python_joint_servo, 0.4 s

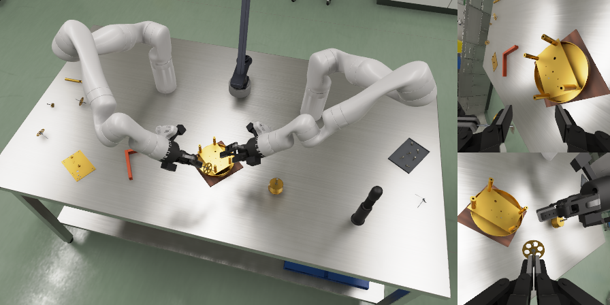R joints -13 58 -57 73 5 66 145, 536 -25 194, -28 60 -75, 23 80 55, 2. L joints -38 59 -66 120 13 14 142, 448 73 138, 7 -76 -65, -32 60 -74, 60. Camera 1139 257 1235, -54 -15 -83, -25 97 -1
right.servo_j([-0.231, 1.018, -0.990, 1.266, 0.080, 1.144, 2.530])
right.gripper.move(0.002)
left.servo_j([-0.661, 1.032, -1.154, 2.094, 0.220, 0.242, 2.477])
left.gripper.move(0.060)

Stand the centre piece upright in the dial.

right.servo_j([-0.163, 0.892, -0.971, 1.394, 0.196, 1.071, 2.550])
right.gripper.move(0.000)
left.servo_j([-0.701, 1.172, -1.152, 2.093, 0.263, 0.313, 2.537])
